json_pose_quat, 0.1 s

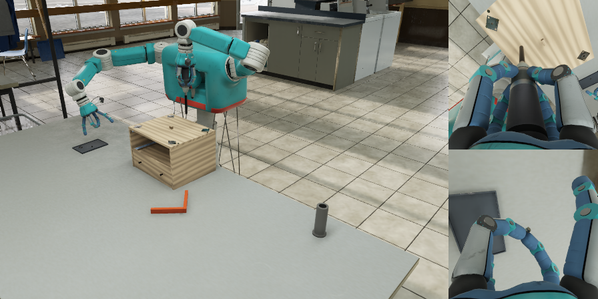R 518 -237 875, -21 37 -90, 75 65 9, 0, tips 0 -6 110, 76 0 122, 0 6 110, -76 0 122. L 378 250 1157, 3 -4 -100, 99 12 2, 22, tips 0 15 122, 17 0 122, 0 -20 122, -19 0 122. Base. Camera 1450 1383 1588, -68 -59 -43, -65 76 0
{"right": {"position": [0.518, -0.237, 0.875], "rotation": [0.176, -0.396, -0.892, -0.130], "gripper": 0.000, "thumb": [0.000, -0.006, 0.110], "index": [0.076, 0.000, 0.122], "middle": [0.000, 0.006, 0.110], "ring": [-0.076, 0.000, 0.122]}, "left": {"position": [0.378, 0.250, 1.157], "rotation": [0.024, 0.665, 0.747, -0.007], "gripper": 0.022, "thumb": [0.000, 0.015, 0.122], "index": [0.017, 0.000, 0.122], "middle": [0.000, -0.020, 0.122], "ring": [-0.019, 0.000, 0.122]}, "base": [0.000, 0.000, 0.000]}

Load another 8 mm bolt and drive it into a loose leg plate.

{"right": {"position": [0.504, -0.224, 0.880], "rotation": [0.230, -0.411, -0.864, -0.179], "thumb": [0.000, -0.003, 0.108], "middle": [0.000, 0.000, 0.106]}, "left": {"position": [0.386, 0.210, 1.162], "rotation": [0.028, 0.662, 0.749, -0.011], "gripper": 0.007, "thumb": [-0.001, -0.009, 0.106], "index": [-0.018, 0.006, 0.095], "middle": [-0.004, 0.011, 0.101], "ring": [0.018, 0.006, 0.093]}}
